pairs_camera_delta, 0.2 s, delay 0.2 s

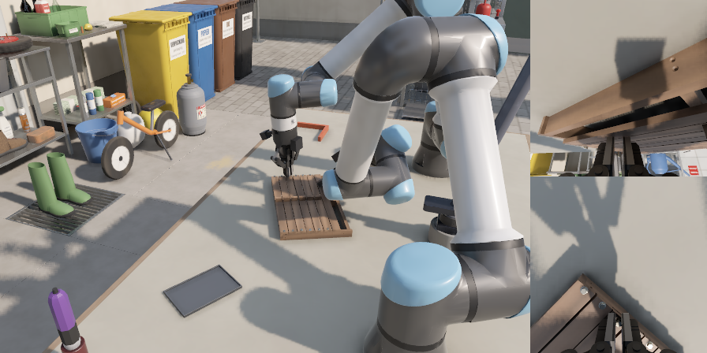R 72 -26 1410, 10 84 53, 66 -46 60, 5. L 180 13 1342, -57 40 72, -61 39 -70, 8. Camera 1454, -2 -88 -47

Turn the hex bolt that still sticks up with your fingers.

R: position x=+0 y=+2 z=+1 grip=-5 | L: position x=+0 y=+14 z=+6 rotation rx=-1.3 ry=+0.8 rz=-0.9 grip=+1
